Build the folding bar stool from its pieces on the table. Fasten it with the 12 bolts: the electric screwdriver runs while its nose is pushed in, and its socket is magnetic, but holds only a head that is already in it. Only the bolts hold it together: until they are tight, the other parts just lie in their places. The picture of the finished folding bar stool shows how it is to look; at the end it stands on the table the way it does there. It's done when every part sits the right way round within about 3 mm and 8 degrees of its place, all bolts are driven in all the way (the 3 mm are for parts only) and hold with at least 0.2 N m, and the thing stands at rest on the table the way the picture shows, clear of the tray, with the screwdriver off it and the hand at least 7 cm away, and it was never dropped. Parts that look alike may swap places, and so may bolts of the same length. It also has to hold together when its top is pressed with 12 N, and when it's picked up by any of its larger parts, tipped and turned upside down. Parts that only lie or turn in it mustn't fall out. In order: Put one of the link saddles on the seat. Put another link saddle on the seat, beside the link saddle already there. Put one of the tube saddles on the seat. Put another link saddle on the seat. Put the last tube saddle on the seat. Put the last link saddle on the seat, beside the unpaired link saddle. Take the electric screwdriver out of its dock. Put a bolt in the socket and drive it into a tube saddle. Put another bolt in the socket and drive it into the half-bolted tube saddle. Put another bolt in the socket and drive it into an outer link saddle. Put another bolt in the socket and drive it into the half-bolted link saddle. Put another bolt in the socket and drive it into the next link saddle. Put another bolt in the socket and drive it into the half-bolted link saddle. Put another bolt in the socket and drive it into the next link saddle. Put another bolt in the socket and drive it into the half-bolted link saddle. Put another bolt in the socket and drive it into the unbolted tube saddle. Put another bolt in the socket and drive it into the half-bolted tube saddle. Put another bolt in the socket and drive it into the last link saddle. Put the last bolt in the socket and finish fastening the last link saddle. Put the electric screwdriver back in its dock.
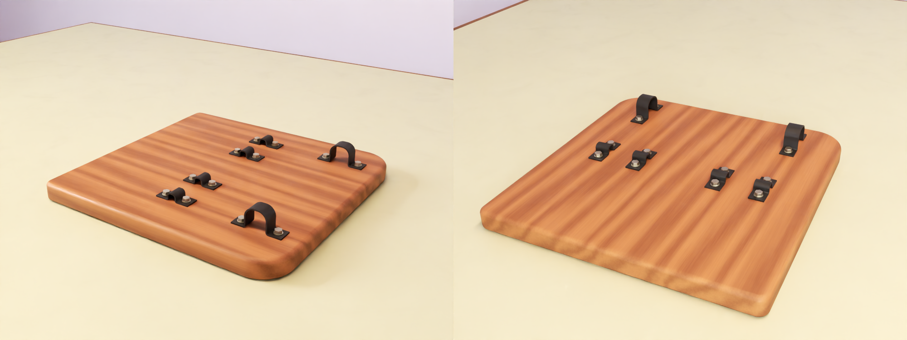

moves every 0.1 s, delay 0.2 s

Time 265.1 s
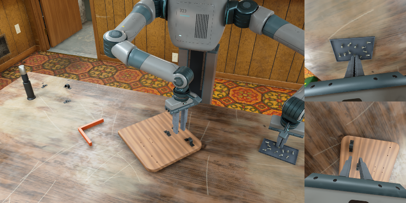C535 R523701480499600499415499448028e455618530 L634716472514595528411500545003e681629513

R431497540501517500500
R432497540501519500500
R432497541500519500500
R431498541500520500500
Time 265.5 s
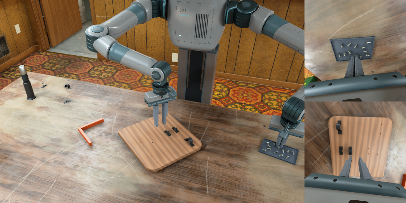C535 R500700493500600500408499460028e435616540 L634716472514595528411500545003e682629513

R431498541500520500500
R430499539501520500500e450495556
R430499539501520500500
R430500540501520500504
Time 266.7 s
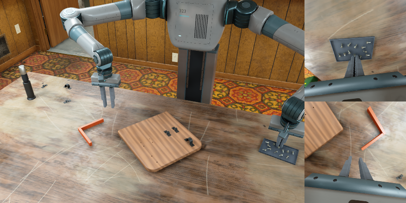C535 R438700529500600500402500521029e394613596 L634716472514595528411500546003e682630513

R433499539501520500500
R432499539501520500497
R431499539501520501500
R430498538500520501500
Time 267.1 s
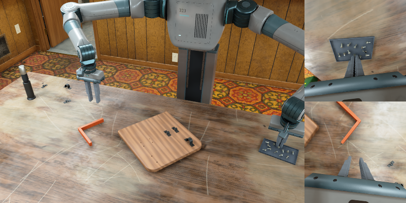C535 R418700540500600500409500541031e389611616 L634716473514595528411500545003e681629513

R432499538500519501500
R433500538500519501500
R438504536500520501500
R445509533500520500500
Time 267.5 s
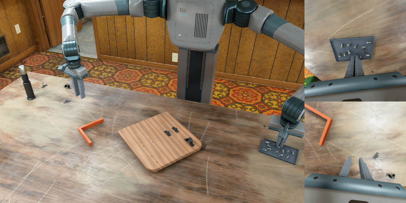C535 R397700552500600500419500559030e389610632 L634716473514595528411500545003e681629513

R456515526500518500500
R467518519500516501500
R478517513500512501500
R487513508
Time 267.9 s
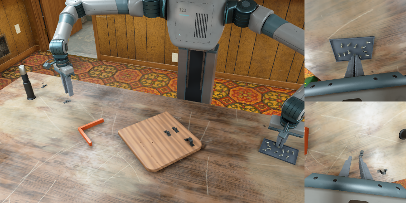C535 R381703561501600500432500574030e389610642 L634716473514595528411500545003e681629513

R493507504
R497503502
R499501501
hold
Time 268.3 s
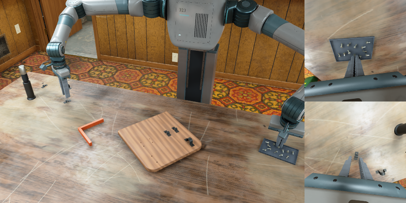C535 R376707564500600500439500579030e390611643 L634716473514595528411500545003e681629513

hold
hold
hold
hold
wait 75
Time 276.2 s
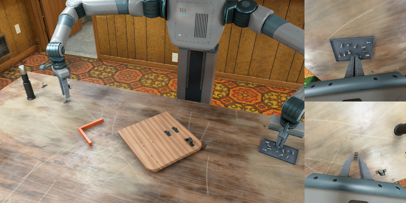C535 R376708564500600500439500579030e390611643 L634716473514595528411500545003e681629513

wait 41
R500501501
R500509500
R499518501
R499522501
R498522502
R499518502
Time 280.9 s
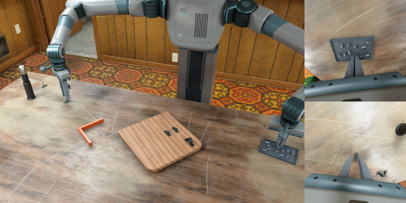C535 R376711564500600500439500579030e389611642 L634716473514595528411500545003e681629513

R500513501
R500508501
hold
hold
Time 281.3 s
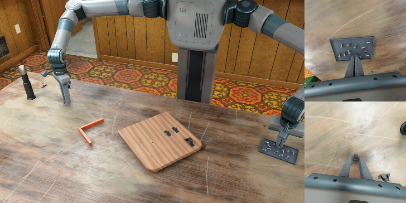C535 R375717564500600500439500579030e389613640 L634716473514595528411500545003e681629513

hold
R501499500500500500470
hold
hold
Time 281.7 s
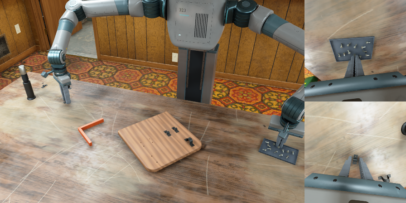C535 R375717564500600500439500579030e389613640 L634716473514595528411500545003e681629513

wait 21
R502492500
R504481499
R509467494
R517455488500499500500e499488500
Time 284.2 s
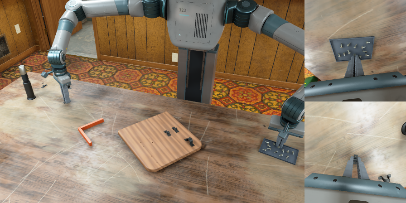C535 R375717564500600500439500579016e389613640 L634716473514595528411500545003e681629513

R530454479500495500500
R543463470500490500500
R553477464501485500500
R558488461501482500500
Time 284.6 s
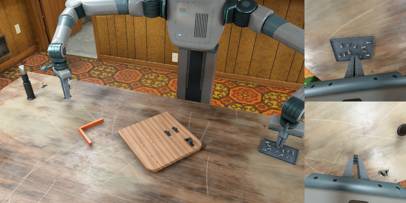C535 R379706561500600500438500578016e389610641 L634716473514595528411500545003e681629513

R560494460500480500500e499502454
R562496458500479499500
R563497457500478499500
R563497456500478499500
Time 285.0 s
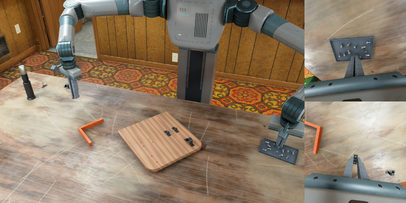C535 R395701550499600501426499567016e389610631 L634716473514595528411500545003e681629513

R561498455500478500500e508503439
R561498455499478500500
R561498456499478500500
R561498457499478500500e517502436
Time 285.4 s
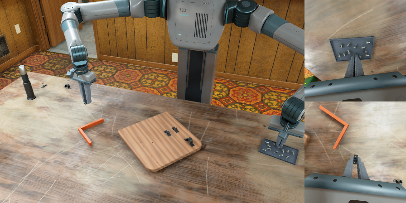C535 R413700536500600501412499548016e389611615 L634716473514595528411500545003e681629513

R562498457500478500500
R563498457500478500500
R563498457500478499500
R562499458500478499500
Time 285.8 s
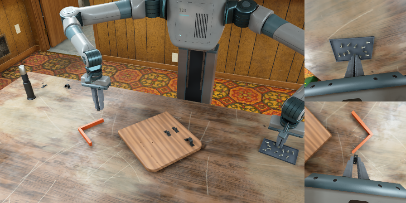C535 R431700522499600500404499527016e394612596 L634716473514595528411500545003e681630513

R561500458499478499500
R561500458499478500500e538503439
R561500457499478500500
R562499457499478500500
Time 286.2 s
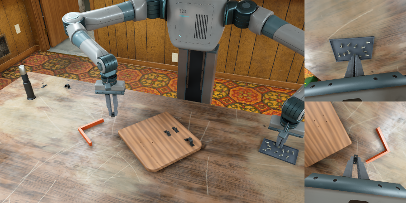C535 R450700509500600501400500504016e402613576 L634716473514595528411499546003e682630513

R562499457499478500500
R563498457499478500500
R560499458499478500500
R555501462499478500500
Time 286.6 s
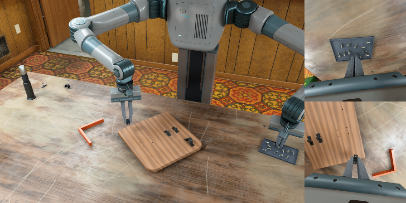C535 R468700495500600501402500481016e414614559 L634716472514595528411499546003e682630513

R545504468499479499500
R535507475499482499500
R525509482499486499500
R516508488500491500500
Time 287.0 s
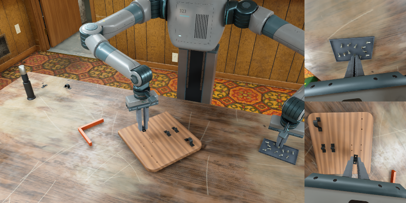C535 R485700483500600501409500459016e429616545 L634716472514595528411499546003e682630513

R510506493500495500500e514502491
hold
R502500499499499500500
R500499501
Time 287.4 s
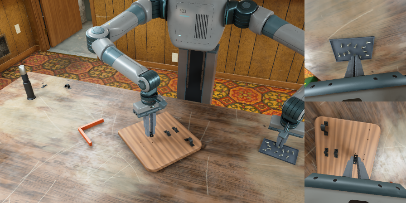C535 R492703478500600500414500448016e436618540 L634716472514595528411499546003e682630513

hold
hold
hold
hold
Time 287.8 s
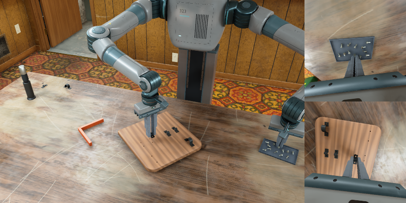C535 R492703477500600500415500447016e436617539 L634716472514595528411499545003e682630513

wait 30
R500500501
R500504501
R500511501
R500515501
R500517502
R499515502
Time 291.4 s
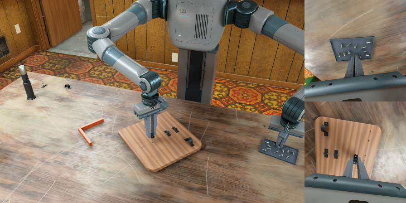C535 R492704477500600500415500447016e436618539 L634716472514595528411499545003e682630513

R499513502
R499511501
R500509501
hold
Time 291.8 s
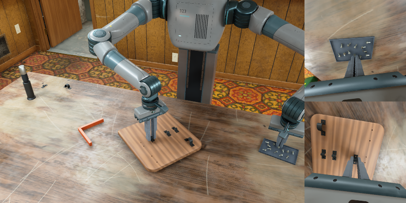C535 R492709478500600500415500447016e437621540 L634716472514595528411499545003e682630513

hold
hold
hold
hold
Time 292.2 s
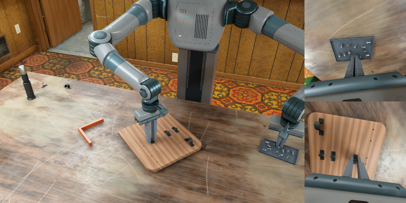C535 R492712478500600500415500447016e437622540 L634716472514595528411499545003e682630513

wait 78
R499500501500499500515
R499500501500499500512
hold
R500499501500500500500
R500498501
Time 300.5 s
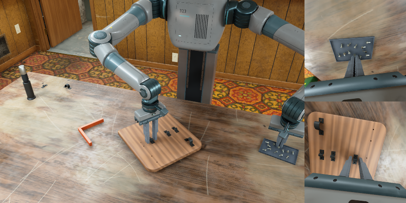C535 R492712478500600500415500447028e437622539 L634716472514595528411499545003e682630513

R500494501
R499489500
R499481500
R497476502
R492473508
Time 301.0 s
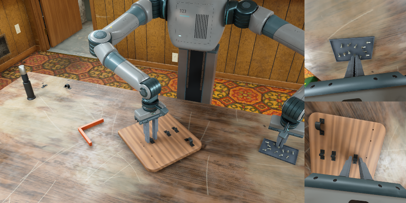C535 R492710478500600500415500447028e437622539 L634716472514595528411499545003e682630513

R483474518
R469480531
R458487541500502500500
R449493548500507500500
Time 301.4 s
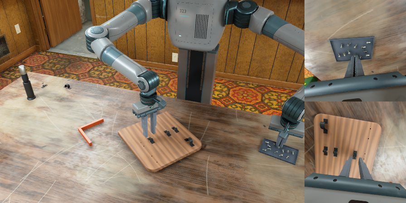C535 R489703480500600500415500447028e434617541 L634716472514595528411499545003e682630513

R445496551500513500500
R444497554501521500500e450494552
R445497555501528500500
R446497556501533499500
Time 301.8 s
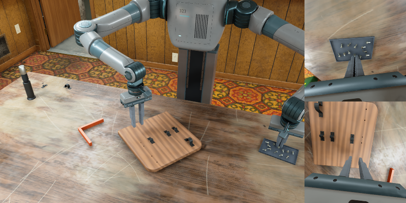C535 R475701494500600499411499453028e420615553 L634716472514595528411499545003e682630513

R446498556501535500500
R446499555501535500500
R446499553501535500500
R446499553501535500500e469497566
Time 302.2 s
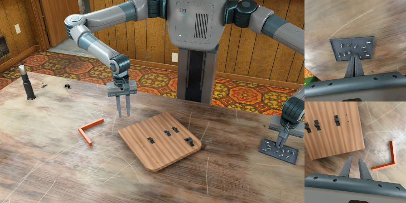C535 R461700508500600499402500480028e405613571 L634716472514595528411499545003e681629513

R446499554500535500500 Le498501499
R447499554500535500500
R447500554500535500504
R446500554501536500500e483495571
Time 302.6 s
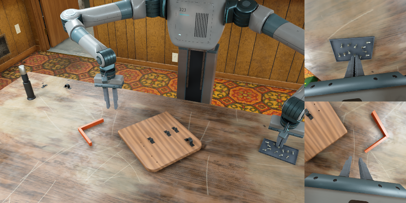C535 R442700526500600500402500521028e395613591 L634716472514595528411500545003e681629513

R445500555501536500497
R445500556501536500500
R446499556500535500500
R447498556500535500500
